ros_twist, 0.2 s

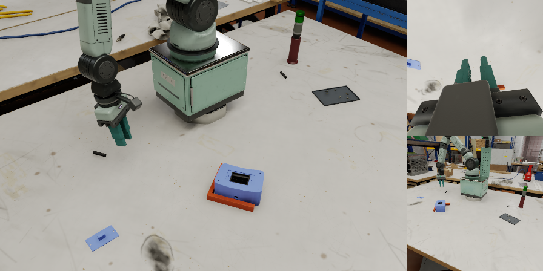R 109 -362 125, 13 8 -99, -54 84 0, 21. Camera 874 -688 816, -59 48 -65, 63 78 0

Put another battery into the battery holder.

twist: {linear: {x: -0.195, y: -0.102, z: -0.033}, angular: {x: 0.06, y: -0.05, z: -0.04}}
gripper: {position: 0.021}
